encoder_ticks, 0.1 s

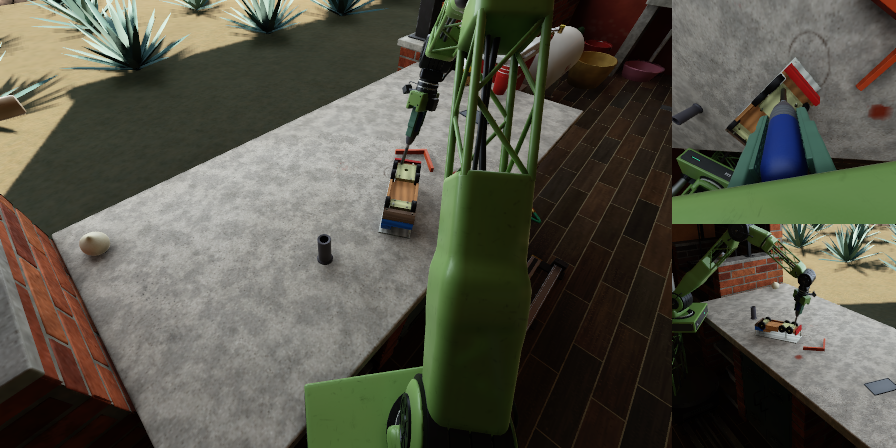R joints 16 42 87 8 65 -58, 864 -191 194, -20 20 -96, 59 -76 -28, 32. Torso joints 580. Base. Head -8 48. Camera 18 184 739, 66 -9 -74, -14 -99 0
2226,2528,3036,2144,2791,1387,32,580,0,0,2048,1958,2595

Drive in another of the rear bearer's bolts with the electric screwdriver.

2236,2546,3007,2163,2838,1370,0,580,0,0,2048,1959,2595
